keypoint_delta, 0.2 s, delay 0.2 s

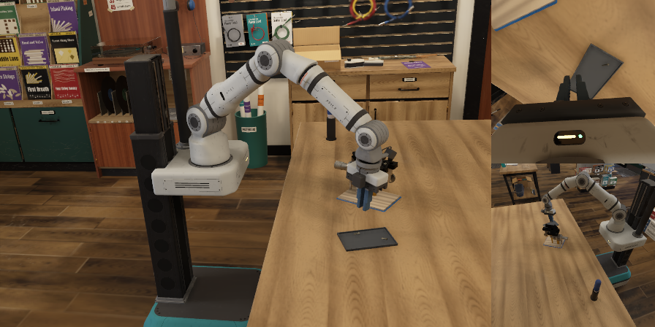R 295 669 1271, -6 99 11, 60 12 -79, 11. Base. Camera 758, -3 38 93, 100 7 0

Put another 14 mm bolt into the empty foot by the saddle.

R488536479522499513495500501
